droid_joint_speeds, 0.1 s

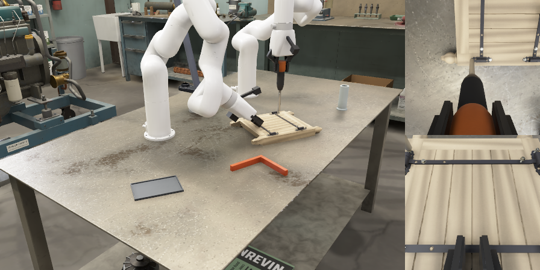R joints 51 32 -38 162 -48 -69 9, 374 -96 58, 38 65 -66, 86 -51 0, 14. L joints 123 -58 -64 129 -50 87 -133, 373 98 236, 1 -2 -100, -52 -86 1, 37. Camera 1088 -1303 596, -58 71 -39, 78 62 -3

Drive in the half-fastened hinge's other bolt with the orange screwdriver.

[0.00, 0.00, 0.00, 0.00, 0.00, 0.00, 0.00, 0.84, 0.00, 0.00, -0.01, 0.03, -0.01, -0.03, 0.02, 1.00]
